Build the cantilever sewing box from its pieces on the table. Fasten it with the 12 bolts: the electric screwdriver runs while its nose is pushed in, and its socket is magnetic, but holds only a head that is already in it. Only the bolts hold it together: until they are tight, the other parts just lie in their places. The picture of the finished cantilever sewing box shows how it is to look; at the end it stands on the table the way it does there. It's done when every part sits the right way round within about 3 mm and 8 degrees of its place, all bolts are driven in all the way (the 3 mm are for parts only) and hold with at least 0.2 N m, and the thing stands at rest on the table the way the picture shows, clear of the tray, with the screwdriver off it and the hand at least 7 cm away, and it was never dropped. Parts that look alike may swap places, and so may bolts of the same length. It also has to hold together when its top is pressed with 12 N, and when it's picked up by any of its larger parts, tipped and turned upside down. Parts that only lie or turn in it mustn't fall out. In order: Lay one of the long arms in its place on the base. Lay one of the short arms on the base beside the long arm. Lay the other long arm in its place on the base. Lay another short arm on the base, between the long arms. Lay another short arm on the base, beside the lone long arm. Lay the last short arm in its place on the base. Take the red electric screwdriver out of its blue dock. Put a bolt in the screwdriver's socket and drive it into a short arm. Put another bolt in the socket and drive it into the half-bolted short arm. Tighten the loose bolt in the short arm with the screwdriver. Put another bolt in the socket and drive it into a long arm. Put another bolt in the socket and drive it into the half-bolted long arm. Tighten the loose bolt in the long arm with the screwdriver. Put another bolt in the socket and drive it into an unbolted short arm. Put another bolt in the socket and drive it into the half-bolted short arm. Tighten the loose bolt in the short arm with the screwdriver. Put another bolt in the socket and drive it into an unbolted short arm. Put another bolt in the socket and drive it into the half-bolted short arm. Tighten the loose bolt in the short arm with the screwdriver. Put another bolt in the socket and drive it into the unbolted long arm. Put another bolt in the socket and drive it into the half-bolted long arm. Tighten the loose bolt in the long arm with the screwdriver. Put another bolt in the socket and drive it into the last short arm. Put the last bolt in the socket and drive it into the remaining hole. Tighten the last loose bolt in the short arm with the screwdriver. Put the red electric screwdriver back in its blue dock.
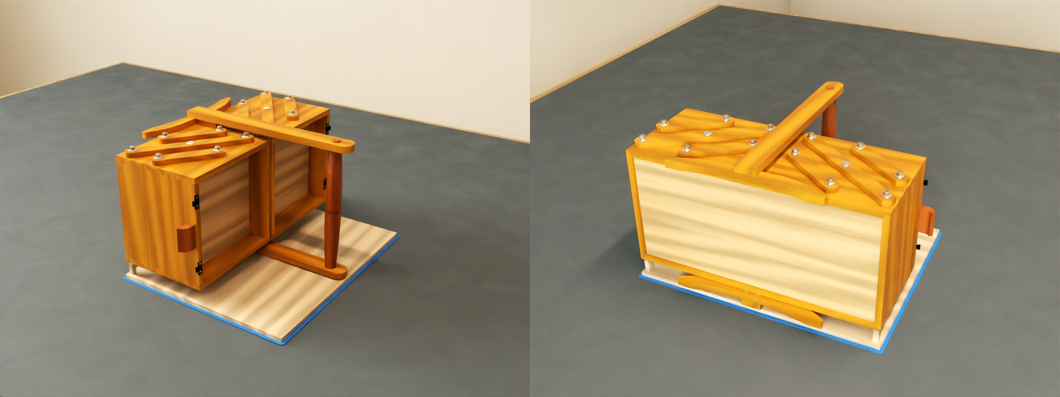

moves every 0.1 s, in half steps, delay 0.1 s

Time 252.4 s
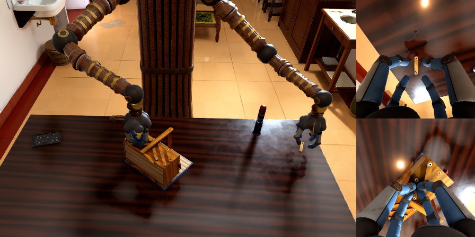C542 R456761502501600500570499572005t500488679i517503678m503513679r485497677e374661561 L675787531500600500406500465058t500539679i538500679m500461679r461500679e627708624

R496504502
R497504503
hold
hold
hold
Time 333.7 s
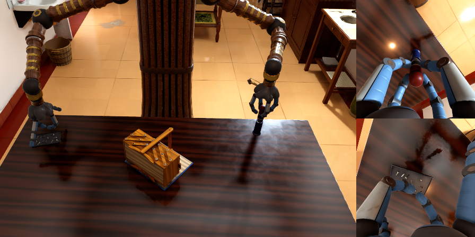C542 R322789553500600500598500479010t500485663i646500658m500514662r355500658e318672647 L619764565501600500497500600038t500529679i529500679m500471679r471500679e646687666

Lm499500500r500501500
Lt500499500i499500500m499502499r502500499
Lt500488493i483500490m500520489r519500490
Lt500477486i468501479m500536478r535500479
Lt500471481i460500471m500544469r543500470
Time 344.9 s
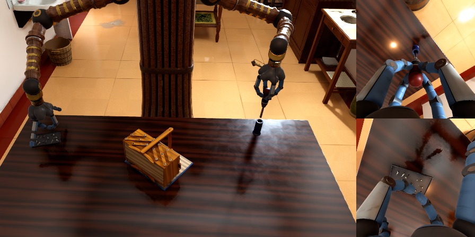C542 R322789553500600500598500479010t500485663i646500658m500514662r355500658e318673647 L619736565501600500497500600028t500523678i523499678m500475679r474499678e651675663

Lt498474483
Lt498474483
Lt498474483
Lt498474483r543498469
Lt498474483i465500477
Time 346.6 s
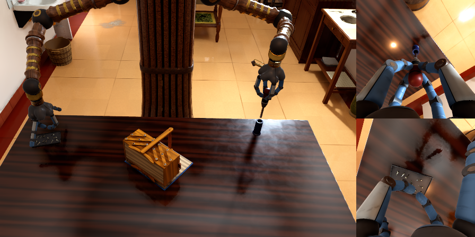C542 R322789553500600500598500479010t500485663i646500658m500514662r355500658e318673647 L619736565501600500497500600028t500523678i523499678m501475679r475499678e651675663

Lt498474483
Lt498474484
Lt498474484i465499477
Lt498474484
Lt498474483r544498467
Lt498474483
Lt498474484r544498468
Lt498474484i465498477
Lt498474484
R500506503500498500500 Lt498474483
R502518504500494500500 Lt498474483
R505530507500488500500 Lt498474483r543499468
R505536507500486500500 Lt498474484
R505538507500488500500 Lt498474484
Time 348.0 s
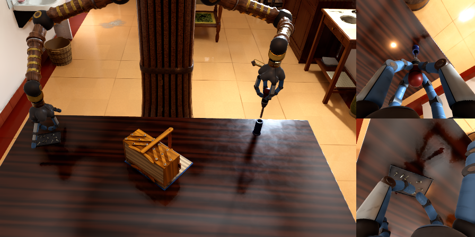C542 R323793554500600500599500484010t500485663i646500658m500514662r355500658e319675646 L619736565501600500497500600028t500523678i523499678m501475679r475499678e651675663

R505536507500492500500 Lt498474484
R503534508499494501500 Lt498474484i466498477
R503530506 Lt498474483
R500522503 Lt498474483r543498468
R499514501 Lt498474483
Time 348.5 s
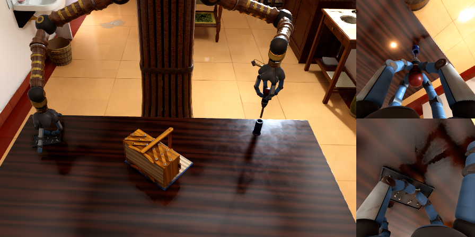C542 R324804555500600500600500492010t500485663i646500658m500514662r355500658e321680645 L619736565501600500497500600028t500523678i523499678m500475679r474499678e651675663

R500510503 Lt498474484
Lt498474484i466499477
R501500501 Lt498474484
Lt498474484
Lt498474483
Rm500501501 Lt498474483
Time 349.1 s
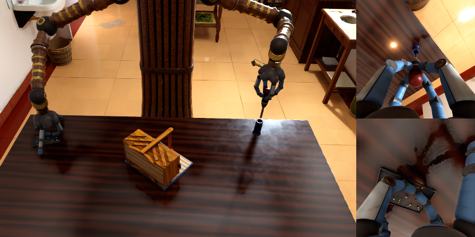C542 R324806555500600500600500492009t500486663i646500658m500514662r355500658e322682645 L619736565501600500497500600028t500523678i523499678m500475679r474499678e651675663

Lt498474483
Rt500499501 Lt498474483
Lt498474483
Rt500501501m500499501 Lt498474483
R499502501t500505500m500496500 Lt498474483
Rm500495500 Lt498474483
Rt500505500m500495500 Lt498474483
Rt500504501m500496501 Lt498474483
Rt500499500m500499500 Lt498474483m498543468
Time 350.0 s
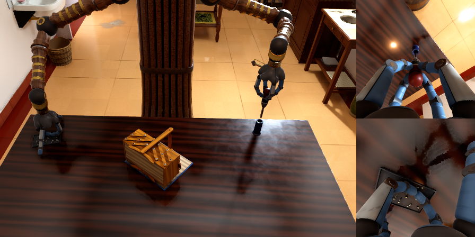C542 R324806555500600500600500492000t500492662i646500658m500509662r355500658e322682645 L619736565501600500497500600028t500523678i523499678m500475679r474499678e651675663

Rt500501499i496500504m500497498r502500502 Lt498474484
Rt500502498i493500506r504500504 Lt498474483
Ri493500506m500497498r505500505 Lt498474483
Rr505500504 Lt498474483
Ri496500503 Lt498475483
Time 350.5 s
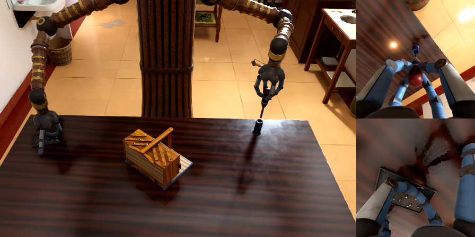C542 R324806555500600500600500492000t500492662i639500663m500508662r359500662e322682645 L619736565501600500497500600028t500523678i523499678m500475679r474499678e651675663

Rr502500501e518544519 Lt498475483
Ri497500502r499500499 Lt498475484
Ri497500502 Lt498475484
Ri497500502 Lt498475484r543497468
R501496501i496500502 Lt498475484
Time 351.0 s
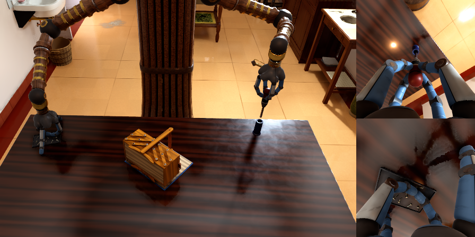C542 R324806555500600500600500492000t500492662i636500666m500508662r364500666e324687648 L619736565501600500497500600028t500523677i523499678m500475679r474499678e651675663

Lt498475484
R499502501t500502499i497500502 Lt498475484
Lt498475484
R500502503 Lt498475484
Lt498475484
Lt498475484
Lt497475484
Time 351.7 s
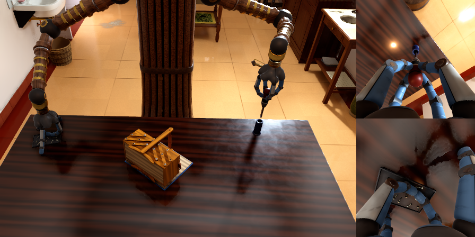C542 R324806555500600500600500492000t500492662i633500668m500508662r365500666e324687648 L619736565501600500497500600028t500523677i523499678m500475679r474499678e651675663

Lt497475484
Lt497475484
Lt497475484
Ri499500501 Lt497475485i466499478
Rt500498499i504500497m500501499r495500496 Lt497475485
Rt500494500i506500496m500505500 Lt497475485
Rt500493501i510500492m500507501r491500492 Lt497475484m499544467
Rt500494501i511500491r491500492 Lt497475484
Rt500495501i507500494m500505501r490500491 Lt497475484m498544467r544497467
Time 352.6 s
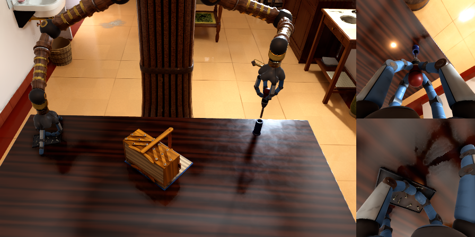C542 R324806555500600500600500492004t500488662i639500663m500512662r362500665e324687648 L619736565501600500497500600028t500523678i523499678m500475679r475499678e651675663

Rm500504501r493500494 Lt497475484r544498467
Rm500504502r497500497 Lt497475484
Rt500498502r496500497 Lt497475484r543498468
Rt500499500m500500501r499500498 Lt497475484i466497477
R500498500t500503498i496500504m500495497r503500502 Lt497475485
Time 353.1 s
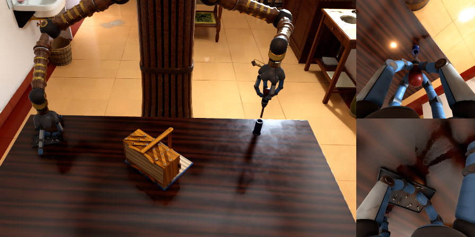C542 R324806555500600500600500492012t500484662i646500658m500515662r355500659e324687648 L619736565501600500497500600028t500523678i523500678m501475679r475499678e651675663

R500490500t500505496i493500506m500492494r507500506 Lt497475485
R499478501t500506496i492500506m500492494r507500505 Lt497475484
R497464500t500498503i503500497m500504504r490500492 Lt497475484
R496460496m500507506 L500496503t497475484
R493460496 Lt497475485
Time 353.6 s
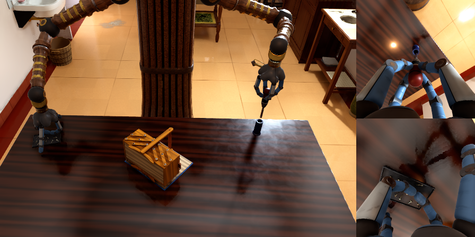C542 R324802555499600500600501492001t500488659i640500663m500509658r365500667e323685649 L619736565501600500497500600028t500523678i523500678m501475679r475499678e651675663

R496468496r496500496 Lt497475485
R497476497 Lt497475485
R496484499r499500499 Lt497475485r544499468
R497490500r496500496 Lt497475484m497544467
Rr496500496 Lt497475484r543498468
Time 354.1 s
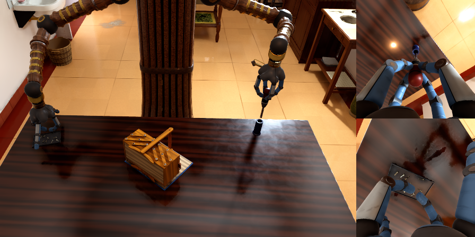C542 R322794554499600500600501492012t500484663i645500658m500515663r357500660e321681649 L619736565501600500497500600028t500523678i523500678m501475678r475499678e651675663

Lt497475485r542498469
Lt497475484i467498478
Rr496500496 Lt497475485r543497469
Lt497475485
Lt497475484i467499478
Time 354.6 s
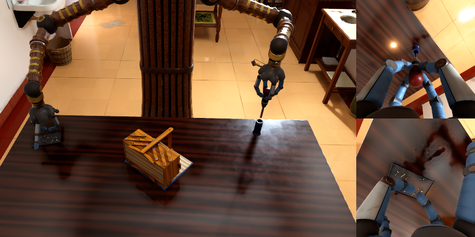C542 R322794554500600500600500492012t500484663i645500658m500515663r357500660e321681649 L619736565501600500497500600028t500523678i523498678m499475678r474500678e651675663

Lt497475484
Lt497475484
Lt497475484m500544467r542496469
Lt497475484i467500478
Lt497475485r543496469
Lt497475485r544497468
Lt497475485r544497467
Lt497475485m498544467
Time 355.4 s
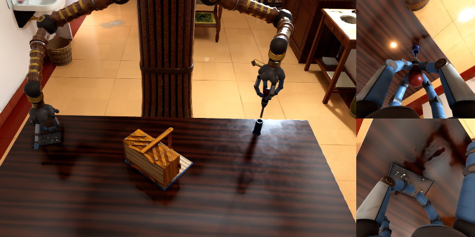C542 R322794554500600500600500492012t500484663i645500658m500515663r357500660e321681649 L619736565501600500497500600028t500523678i523500678m501475678r475499678e651675663

Lt497475485i466498478r543498468
Lt497475485
Lt497475485
Lt497475484m497545466r544498467
Lt497475484
Lt497475485i466497478m497544467r543498468
Lt497475484
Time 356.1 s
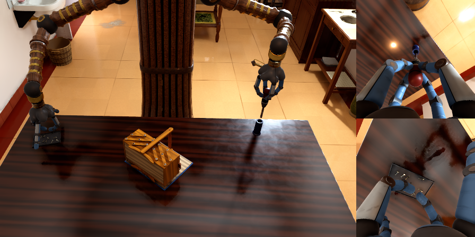C542 R322794554500600500600500492012t500484663i645500658m500515663r357500660e321681649 L619736565501600500497500600028t500523678i523500678m501475678r475499678e651675663

Lt497475485
Lt497475484
Lt497475485
Lt497475485i467499478r543497469
Lt497475485
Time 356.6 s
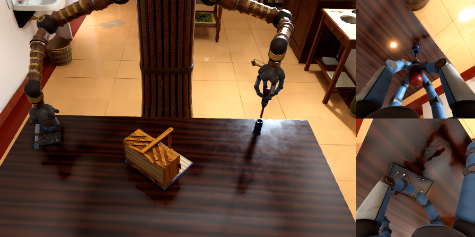C542 R322794554500600500600500492012t500484663i645500658m500515663r357500660e321681649 L619736565501600500497500600028t500523678i523499678m500475678r475500678e651675663

Lt497475485m499544467
Lt497475485
Lt497475485
Lt497475485
Lt497475485
Lt497475485
Lt497475485
Lt497475485
Lt497475485i467500478r543496469
Lt497475485
Lt497475485r543496468
Lt497475485r544496468
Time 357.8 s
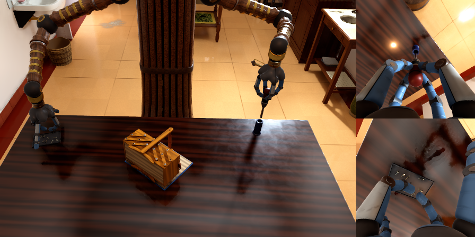C542 R322794554500600500600500492012t500484663i645500658m500515663r357500660e321681649 L619736565501600500497500600028t500523678i523500678m500475678r475499678e651675663

Lt497475485
Lt497475485
Lt497475485i466498478r543497468
Lt497475484
Lt497475485r543498468
Lt497475485
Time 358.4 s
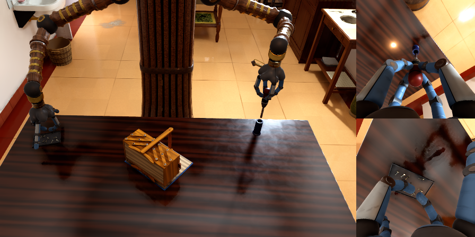C542 R322794554500600500600500492012t500484663i645500658m500515663r357500660e321681649 L619736565501600500497500600028t500523678i523500678m501475678r475499678e651675663

Lt497475484
Lt497475484
Lt497475484i466497477
Lt497475484
Lt497475485
Lt497475485
Lt497475485r543498469
Lt497475485
